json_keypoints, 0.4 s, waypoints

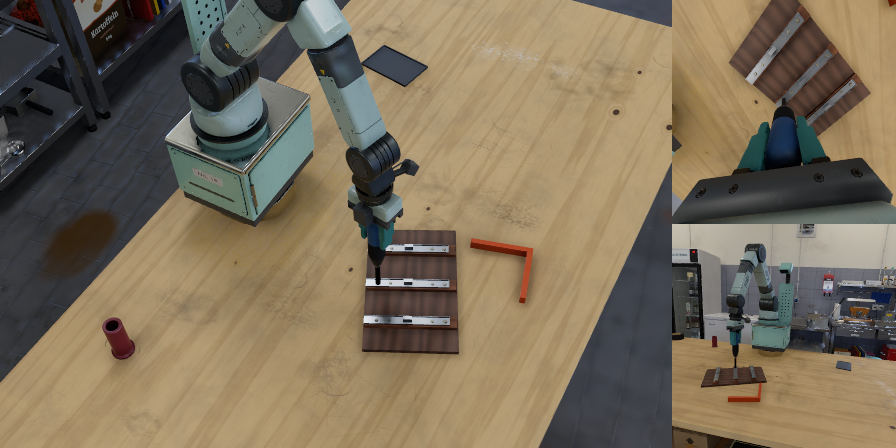R 386 -104 175, 0 0 -100, 99 -17 0, 36. Camera 917 -1001 1465, -37 53 -77, 86 51 -6
{"arm": {"points": [385.6, -104.3, 294.5, 358.4, -99.7, 174.5, 413.4, -109.2, 174.6]}}

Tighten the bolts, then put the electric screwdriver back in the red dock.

{"arm": {"points": [383.3, -102.4, 293.5, 362.1, -99.5, 173.2, 407.3, -107.3, 173.8]}}
